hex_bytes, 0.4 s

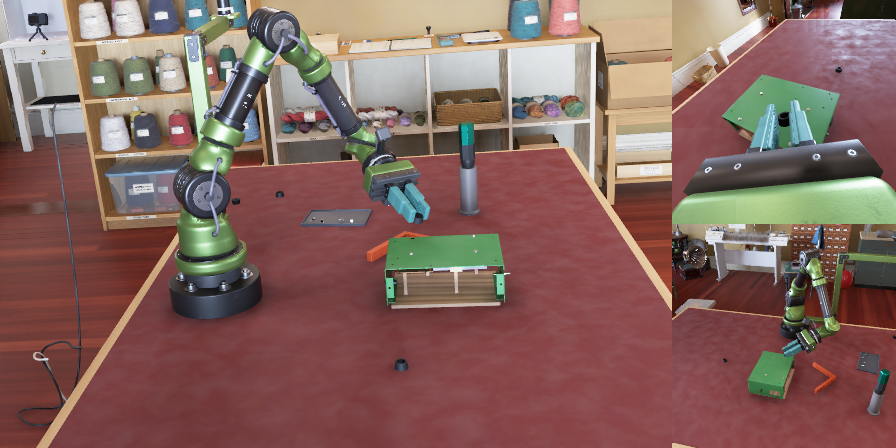R 102 540 1538, 40 39 -83, -89 -5 -46, 20. Camera 680, -3 34 94, 100 8 0

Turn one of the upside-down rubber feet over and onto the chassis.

65395D70F7FCB6B873FFF
